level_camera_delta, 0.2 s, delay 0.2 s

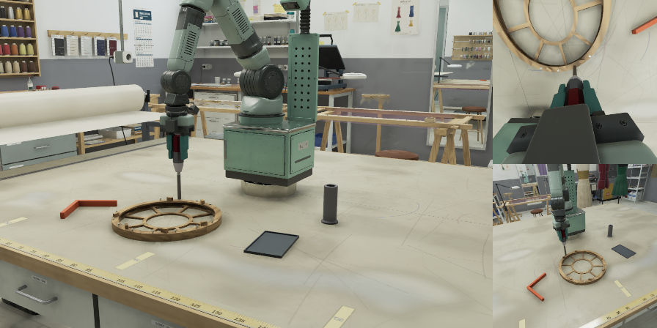R -212 298 1488, 0 100 -1, -94 0 34, 32. Camera 465, 0 22 98, 100 0 0

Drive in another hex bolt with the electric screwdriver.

R500503500500500500468
